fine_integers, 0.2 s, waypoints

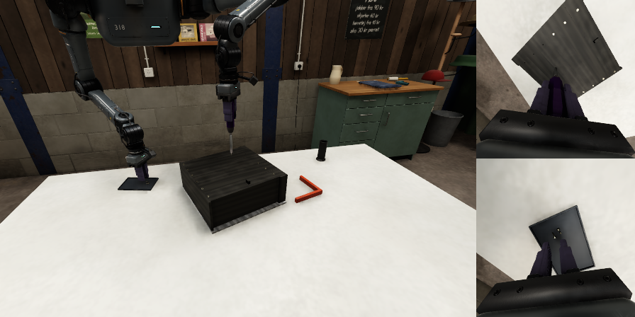R 230 -95 33, -1 0 -100, 84 -54 -1, 20. L 394 279 320, 0 0 -100, 79 -62 0, 27. Base. Camera 1208 74 581, -85 24 -46, 28 96 -2
23043,-9474,3307,-27506,-15088,166,1985,39419,27898,32021,28259,13701,42,2733,0,0,0

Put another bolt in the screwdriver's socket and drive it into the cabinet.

23149,-9468,3011,-27506,-15081,144,1985,39108,32684,31960,28284,13711,63,0,1,-4,0
